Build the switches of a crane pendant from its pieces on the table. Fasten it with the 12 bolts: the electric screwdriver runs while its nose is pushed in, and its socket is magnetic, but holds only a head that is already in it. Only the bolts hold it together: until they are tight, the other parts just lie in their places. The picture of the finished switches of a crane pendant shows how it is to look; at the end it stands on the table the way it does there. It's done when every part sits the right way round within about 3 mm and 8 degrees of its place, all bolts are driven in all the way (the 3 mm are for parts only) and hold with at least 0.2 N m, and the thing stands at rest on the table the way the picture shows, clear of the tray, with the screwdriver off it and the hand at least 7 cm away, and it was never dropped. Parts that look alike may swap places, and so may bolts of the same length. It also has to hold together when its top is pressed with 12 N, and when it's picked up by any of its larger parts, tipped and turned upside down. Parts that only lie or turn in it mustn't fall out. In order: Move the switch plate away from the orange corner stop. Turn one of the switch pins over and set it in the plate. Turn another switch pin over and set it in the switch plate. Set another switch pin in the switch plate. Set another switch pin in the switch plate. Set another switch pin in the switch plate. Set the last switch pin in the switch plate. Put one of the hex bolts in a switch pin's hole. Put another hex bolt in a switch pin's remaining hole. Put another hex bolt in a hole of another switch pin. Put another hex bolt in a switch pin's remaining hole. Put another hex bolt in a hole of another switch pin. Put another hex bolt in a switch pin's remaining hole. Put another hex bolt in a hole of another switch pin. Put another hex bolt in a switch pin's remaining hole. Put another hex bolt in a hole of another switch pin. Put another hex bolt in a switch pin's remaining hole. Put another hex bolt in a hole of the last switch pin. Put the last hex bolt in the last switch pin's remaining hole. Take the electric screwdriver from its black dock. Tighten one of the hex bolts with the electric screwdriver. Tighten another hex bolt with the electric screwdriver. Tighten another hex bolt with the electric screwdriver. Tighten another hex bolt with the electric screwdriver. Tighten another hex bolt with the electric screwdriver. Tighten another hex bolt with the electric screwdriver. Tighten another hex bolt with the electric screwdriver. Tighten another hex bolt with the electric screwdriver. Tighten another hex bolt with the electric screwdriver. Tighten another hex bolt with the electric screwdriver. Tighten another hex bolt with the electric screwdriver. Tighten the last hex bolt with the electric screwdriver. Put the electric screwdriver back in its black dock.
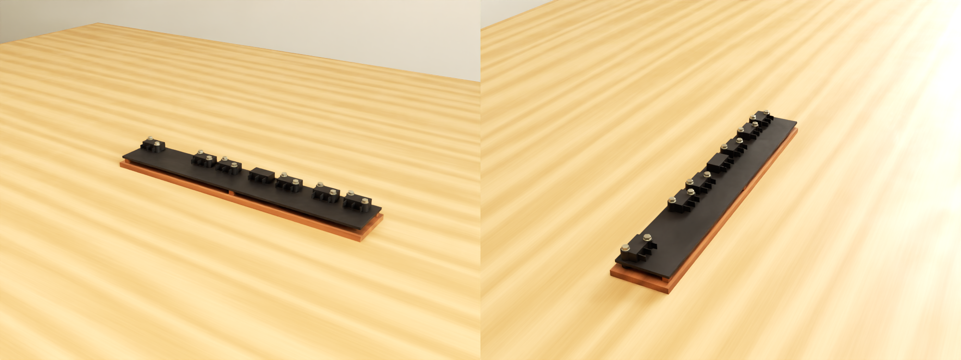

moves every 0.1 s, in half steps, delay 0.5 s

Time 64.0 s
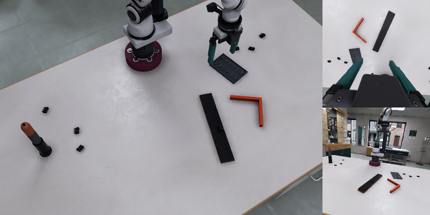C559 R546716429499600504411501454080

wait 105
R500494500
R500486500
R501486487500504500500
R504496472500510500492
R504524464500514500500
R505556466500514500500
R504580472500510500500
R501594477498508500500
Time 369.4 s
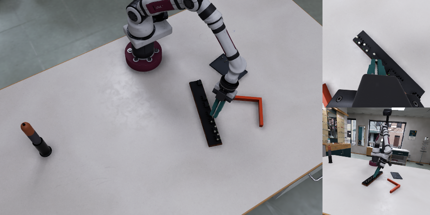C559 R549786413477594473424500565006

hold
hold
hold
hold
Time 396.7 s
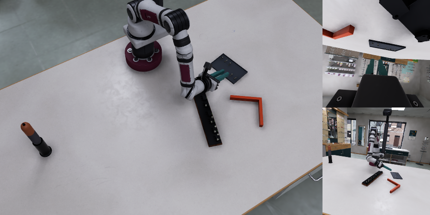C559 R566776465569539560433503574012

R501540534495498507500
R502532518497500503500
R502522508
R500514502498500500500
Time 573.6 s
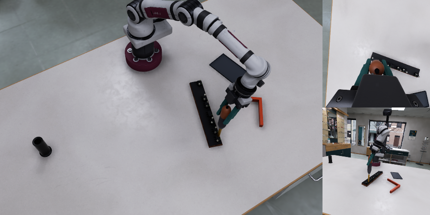C559 R551752390473595486458501591032

hold
hold
R500512500
hold
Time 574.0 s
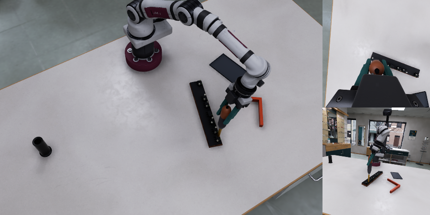C559 R551752391472595486458502591032

hold
hold
hold
hold
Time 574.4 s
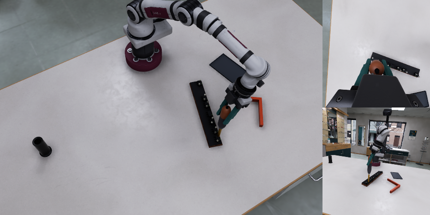C559 R551752390473595486458501591032

hold
hold
hold
hold
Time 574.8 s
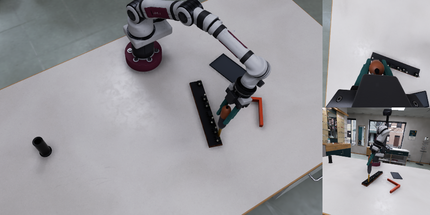C559 R551752390473595486458501591032

hold
hold
hold
hold
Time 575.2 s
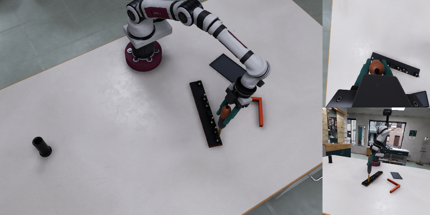C559 R551752390473595486458501591032

hold
hold
hold
hold
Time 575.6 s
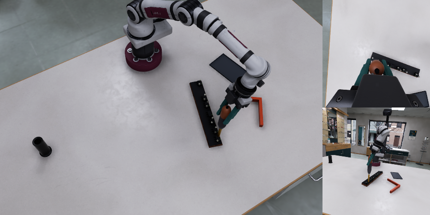C559 R551752390473595486458501591032

hold
hold
hold
hold
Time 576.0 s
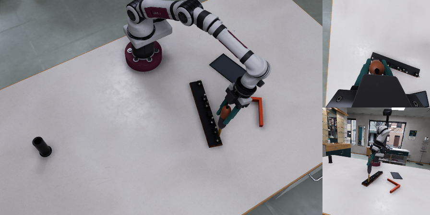C559 R551752390473595486458501591032

hold
hold
hold
hold
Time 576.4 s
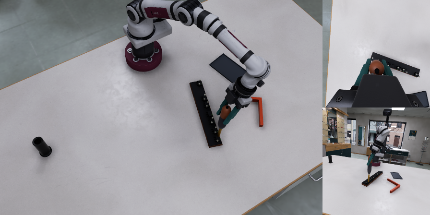C559 R551752390473595486458501591032

hold
hold
hold
hold
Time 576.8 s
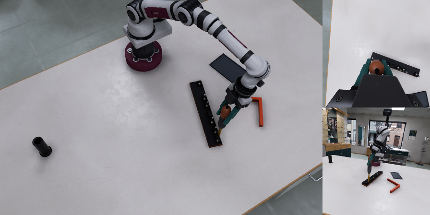C559 R551752390473595486458501591032

hold
hold
hold
hold
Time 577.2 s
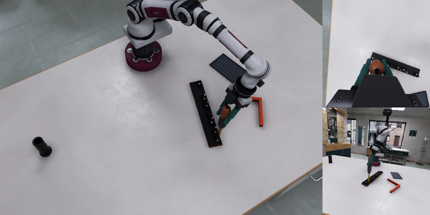C559 R551752390473595486458501591032

hold
hold
R500508500
R500502502498502500500
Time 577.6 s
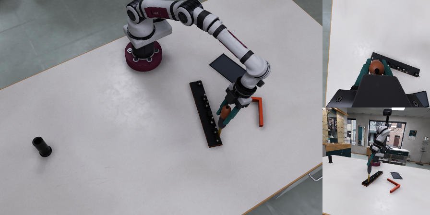C559 R551752390473595486458501591032

R498498511494502499500
R496498519487500497500
R494500528483500496500
R493502534481500496500
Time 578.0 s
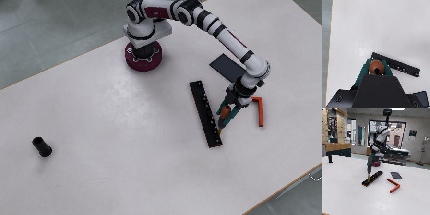C559 R551752391473595486458501591032

R494506536481500496500
R492506539481500496500
R492508539481502496500
R492510539483502498500
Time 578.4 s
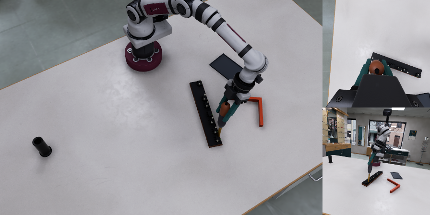C559 R550752394474594476458511590032

R494510536485502497500
R493512534485502497500
R494512530487500497500
R493510526494502499500
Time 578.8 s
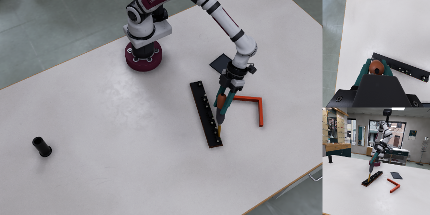C559 R549753401478588458459531586032

R496502517498502500500
R498494509500500500500
R499480496504500501500
R500468490511500502500
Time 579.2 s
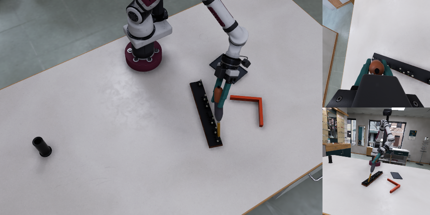C559 R548756408481580444460546579032

R501462477519502504500
R502462465528500506500
R503468456534500507500
R501474451537500508500
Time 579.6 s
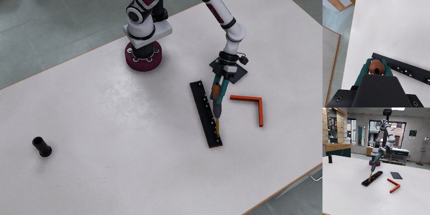C559 R547755410480581444460545580032

R501480451535500509500
R505486456530498508500
R505490468522498505500
R502496481513500501500
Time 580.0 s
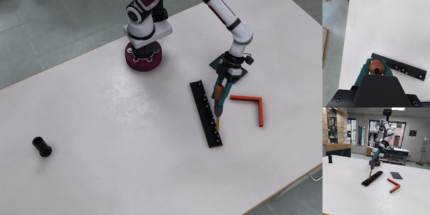C559 R548746402476591466460522589032

R500498490
hold
hold
hold
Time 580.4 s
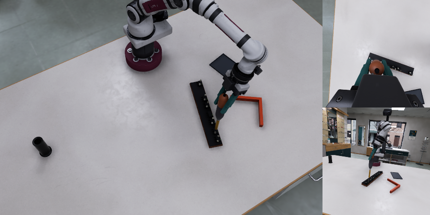C559 R549743395472595487459501591032

hold
hold
hold
hold
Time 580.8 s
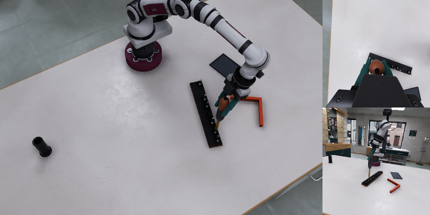C559 R549743394472595487459500591032

hold
R500498500498500500500
hold
hold
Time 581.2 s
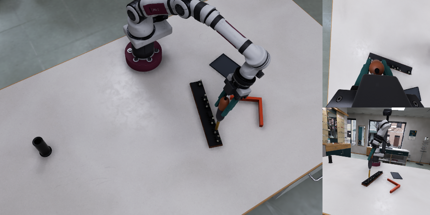C559 R549743394472595487459500591032

hold
hold
hold
hold
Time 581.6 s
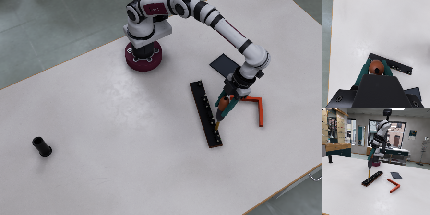C559 R549743394472595486459501591032

hold
hold
hold
hold
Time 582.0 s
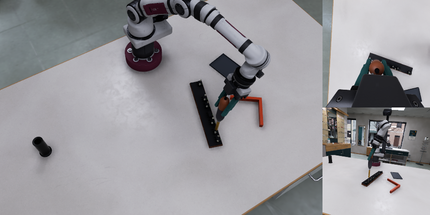C559 R549743394472595486459501591032

hold
hold
hold
hold
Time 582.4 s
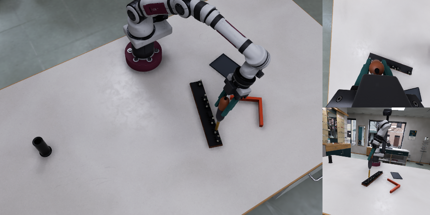C559 R549743394472595486459501591032

hold
hold
hold
R502506500
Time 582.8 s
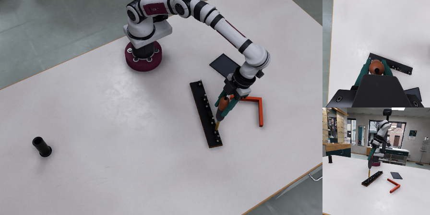C559 R549743394472595486459501591032

R502520498
R501520496
R500506498
hold
R500498500
R500504500
R500504500
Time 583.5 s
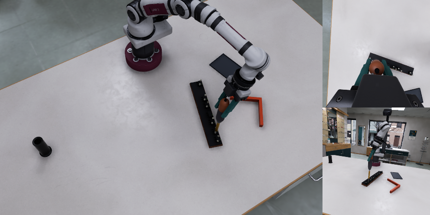C559 R549746393472595486459501591032

R500502500
R500502500
R500504500
hold
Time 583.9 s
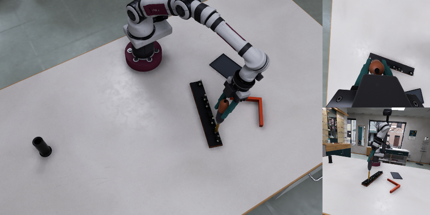C559 R549747393472595486459501591032

R500502500
R500502500
R500502500
R500502500
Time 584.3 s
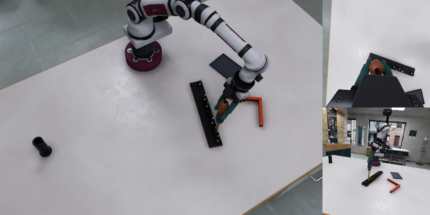C559 R549748393472595486459501591032

hold
R500502500
R500504500
hold
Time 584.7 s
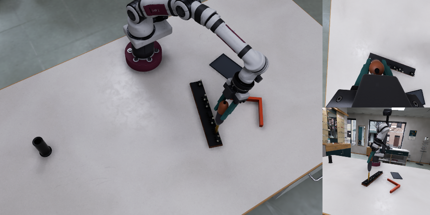C559 R549749393472595486459501591032

R500504500
R500506500
hold
hold
